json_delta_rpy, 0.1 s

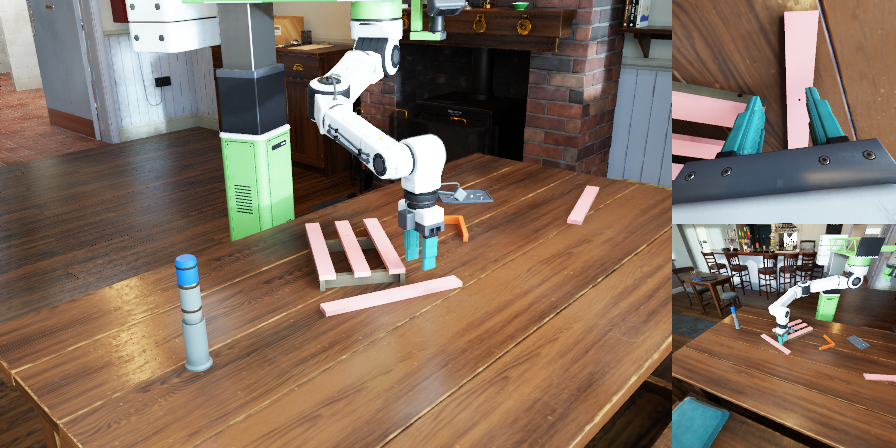R 638 -527 66, 0 1 -100, 82 -57 -1, 47. Base. Camera 1016 -1699 625, -41 84 -36, 90 43 -3

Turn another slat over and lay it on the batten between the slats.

{"arm": {"position": {"x": -6.9, "y": -14.1, "z": -2.8}, "rotation": {"roll": 0.2, "pitch": 0.0, "yaw": -2.1}}}
